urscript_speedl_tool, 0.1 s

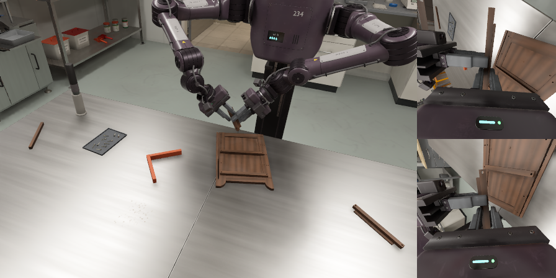R 110 598 944, 70 70 13, -69 71 -12, 19. L 128 600 917, -70 70 -13, 69 71 13, 13. Base. Camera 1490, 3 60 80, 100 -4 0

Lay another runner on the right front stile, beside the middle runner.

speedl(in_tool([0.000, 0.000, 0.000, 0.00, 0.00, 0.00]), a=5) # right
rq_move(254) # right
speedl(in_tool([0.004, -0.003, -0.001, 0.00, 0.00, 0.00]), a=5) # left
rq_move(153) # left
set_base([0.000, 0.000, 0.00])
